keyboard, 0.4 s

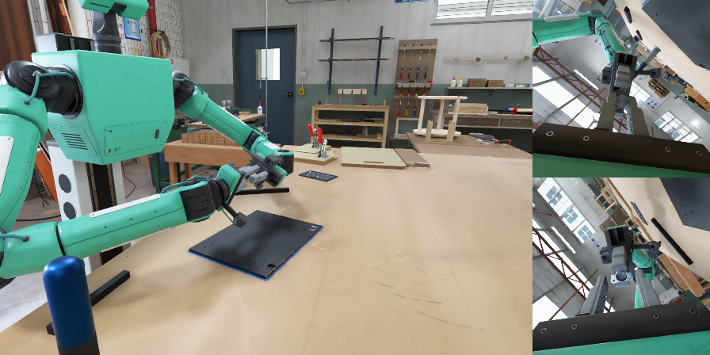R -57 238 828, 45 0 89, -43 88 22, 41. L -44 239 847, -48 -2 -88, 77 47 -43, 17. Base. Camera 391, 0 28 96, 100 0 0

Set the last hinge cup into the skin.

R> d1 w2 z10 L> x17
